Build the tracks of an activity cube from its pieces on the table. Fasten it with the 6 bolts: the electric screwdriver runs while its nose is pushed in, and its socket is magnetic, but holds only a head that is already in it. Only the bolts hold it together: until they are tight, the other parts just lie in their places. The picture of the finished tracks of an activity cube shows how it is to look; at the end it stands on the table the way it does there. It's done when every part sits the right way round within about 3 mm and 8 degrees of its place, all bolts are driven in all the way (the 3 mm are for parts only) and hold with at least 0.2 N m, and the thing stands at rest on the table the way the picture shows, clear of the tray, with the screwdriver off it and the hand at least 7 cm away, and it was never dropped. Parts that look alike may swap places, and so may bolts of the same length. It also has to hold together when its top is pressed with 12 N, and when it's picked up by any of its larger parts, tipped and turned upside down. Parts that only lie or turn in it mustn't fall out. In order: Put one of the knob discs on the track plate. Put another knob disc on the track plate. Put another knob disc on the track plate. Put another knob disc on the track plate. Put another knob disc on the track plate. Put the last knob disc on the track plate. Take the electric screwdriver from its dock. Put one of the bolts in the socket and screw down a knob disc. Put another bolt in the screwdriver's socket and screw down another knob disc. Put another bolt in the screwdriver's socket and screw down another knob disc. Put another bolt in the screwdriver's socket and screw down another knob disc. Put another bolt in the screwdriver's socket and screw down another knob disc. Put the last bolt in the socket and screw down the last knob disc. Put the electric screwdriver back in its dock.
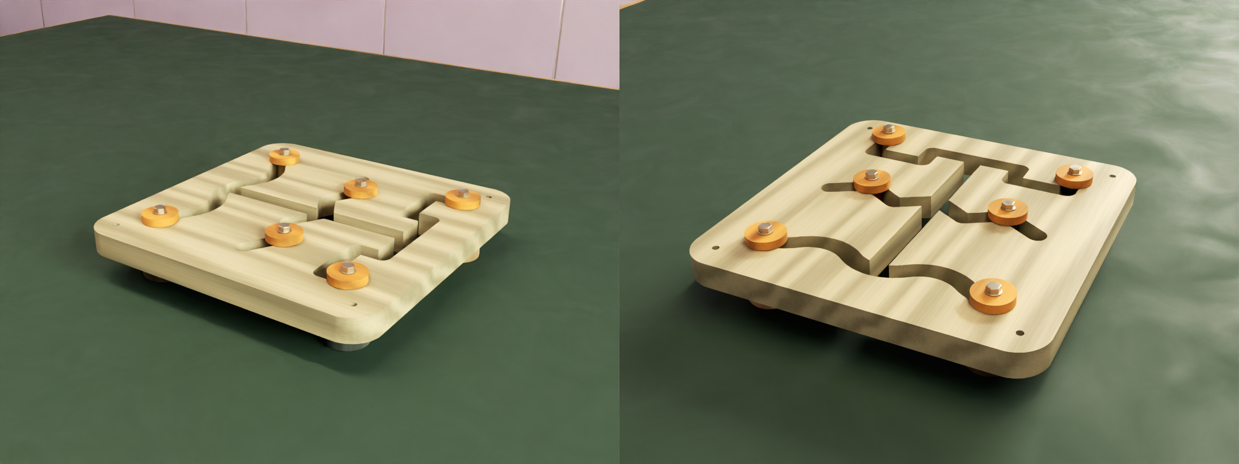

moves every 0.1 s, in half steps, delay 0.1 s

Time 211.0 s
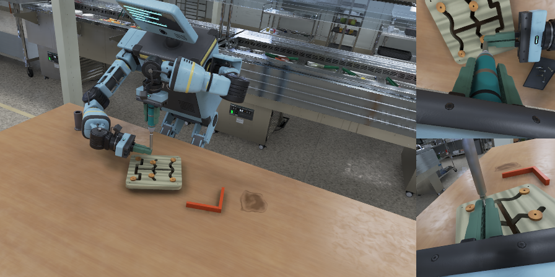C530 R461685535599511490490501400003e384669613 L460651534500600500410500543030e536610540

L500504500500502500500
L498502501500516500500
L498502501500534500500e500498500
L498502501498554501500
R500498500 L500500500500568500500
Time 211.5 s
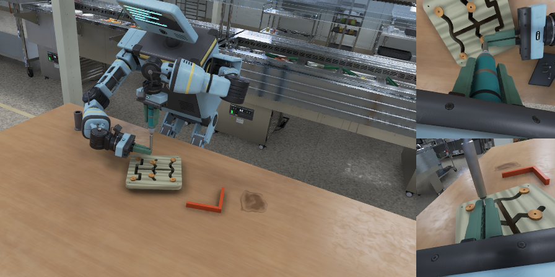C530 R461685535599511490490501400003e384668613 L460652534500600500419500559030e536610540

L501500502500574500500
L500498500500576500500
L500498500500578500500e500502500
L500498500500578500500
L503498501500574500500
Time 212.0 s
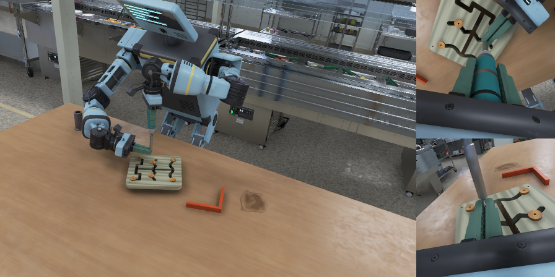C530 R461685535599511490490501400003e384668613 L460652535499600500477500597030e536613540

L503498501499568498500
L503498501499554498500
L501498502499534498500
L500500500499508498500
L500500500499488498500e501492502
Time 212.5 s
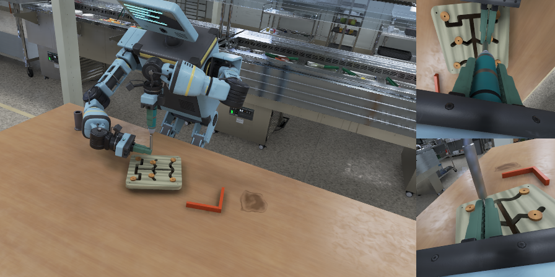C530 R461685535599511490490501400002e384668613 L460652535499600500525500597030e536614540

Re494504499 L500500500500470500500
L500500500500460500500e501494502
Re494508499 L500502500501466497500
L499492498499478498500e501486502
hold
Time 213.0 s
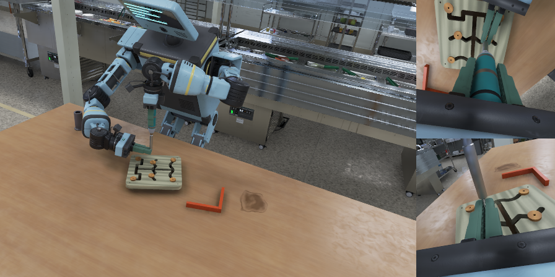C530 R461686535599512491490501400003e384669613 L460653535500600500498500600030e536614540

hold
hold
hold
hold
hold
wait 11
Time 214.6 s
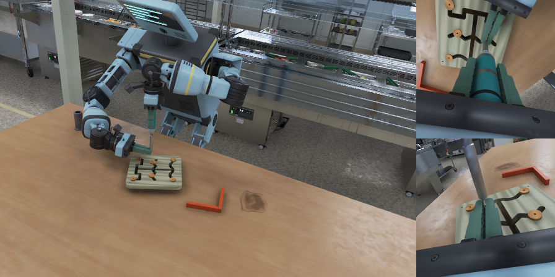C530 R461685535599512490490501400003e384668613 L460652535500600500496500600030e536613540

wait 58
R500500500500500500514
R500498500500500500510
hold
R502500499
R499502498
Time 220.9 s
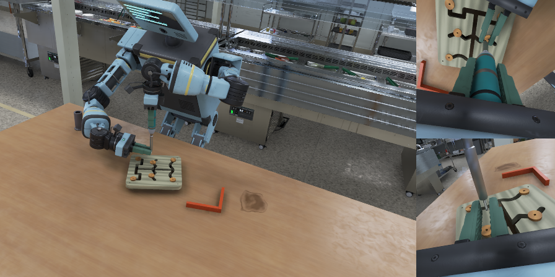C530 R461685535599512490490501400013e384668613 L460653535500600500496500600030e536613540

R490500499
R475500502 L500498500501498502500
R452502507499498503500 L497498502501490502500
R432504516500494507500 L492500505500480500500
R421510537500480519500 L480502510499464498500
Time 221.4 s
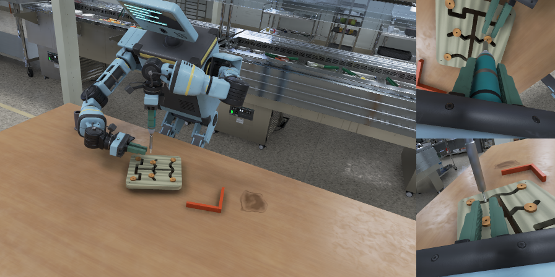C530 R452686536599514492492500400013e379667615 L459653535499600500488500599030e535613540

R420516560499466532497 L473504513500446500500
R428516580495454547507 L471506514500436500500
R435516595491442559500 L471510514500430500500e475492502
R440514599484436563500e458430494 L470510512498430501500
R441512596476436561500 L469512511498432501500e472496501
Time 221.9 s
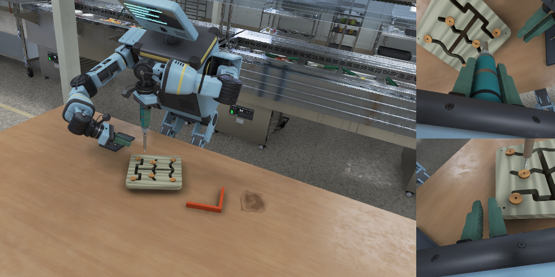C530 R432689557578556529536499407010e368651615 L451655538499600499435500576030e528612540

R440518599469436558500 L472522511502436499500
R439504593460434555500 L471516510498444501500
R442516590456434550500 L484530508500466500500
R444514582449434543500 L493522504500486500500
R450518573448438534500 L499510503501496502500
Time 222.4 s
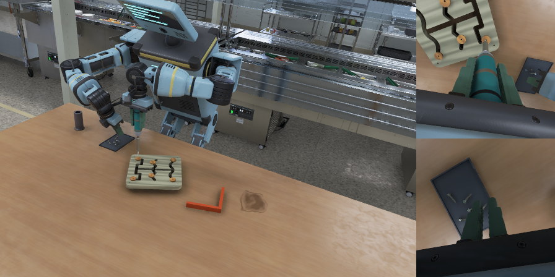C530 R416693581521594528583499444010e354638624 L446662540500600499410501544030e523614540

R459524565451444527500
R472540549462458518500 L500498500500500500500
R486552530477474508500
R493546514489488502500
R495532508497496502500
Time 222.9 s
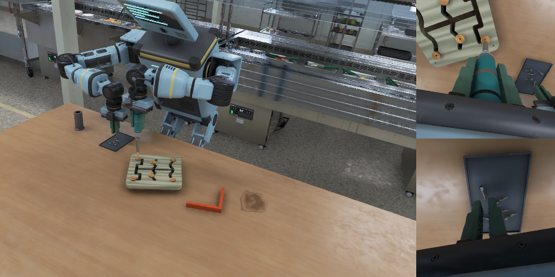C530 R409703593501600501597499475010e346640636 L446662540500600500410500543030e523614540

R498516504
hold
hold
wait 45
R501502497
R501506497 L499502503
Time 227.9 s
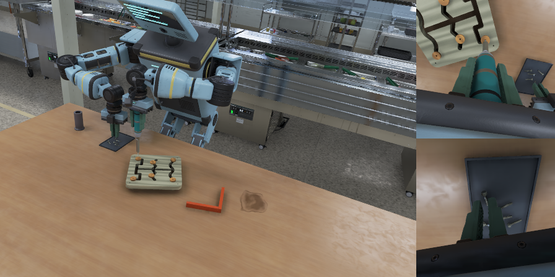C530 R409706593501600501597500475010e346641636 L446662540500600500410500543030e523614540

R502510499 L501504504
R502512499 L501506502
R500510500 L500506500
R500508500 L501506502
R500506500 L501506502
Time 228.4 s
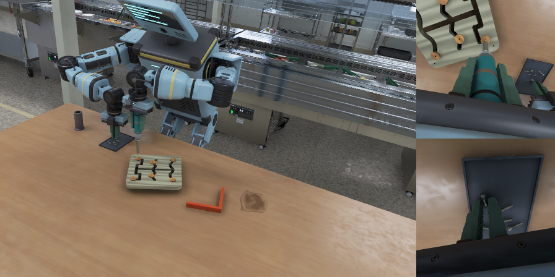C530 R409708593500600501597500475010e347642636 L446664541500600500410500543030e523615540

R501506502 L500504500
L500504500
R500502500 L500504500
L500504500
L501504502
